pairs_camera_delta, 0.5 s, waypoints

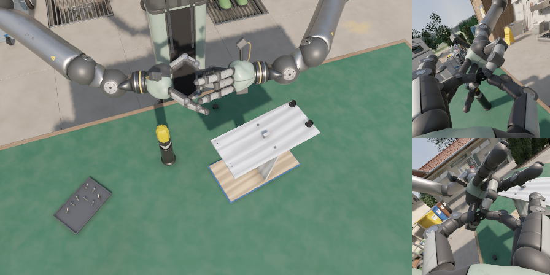R -8 -153 767, 100 -6 6, 6 100 -2, 16, tips 0 -20 129, 23 88 140, 0 13 130, -23 82 143. L -21 -154 767, -99 11 -3, -8 -52 85, 16, tips 0 18 128, 23 -82 143, 0 -15 130, -23 -90 140. Base. Camera 1634, 2 -49 -87

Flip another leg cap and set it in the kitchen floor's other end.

R: position x=-1 y=+0 z=+1 grip=+5 thumb thumb_x=+0 thumb_y=-4 thumb_z=+0 index index_x=+0 index_y=+0 index_z=+0 middle middle_x=+0 middle_y=+3 middle_z=+0 ring ring_x=+0 ring_y=+0 ring_z=+0 | L: position x=+0 y=+0 z=+0 grip=-14 thumb thumb_x=+0 thumb_y=-3 thumb_z=-1 index index_x=+0 index_y=+0 index_z=+0 middle middle_x=+0 middle_y=+2 middle_z=-1 ring ring_x=+0 ring_y=-1 ring_z=-1 | base forward=+0 left=+0 turn_left=+0.0
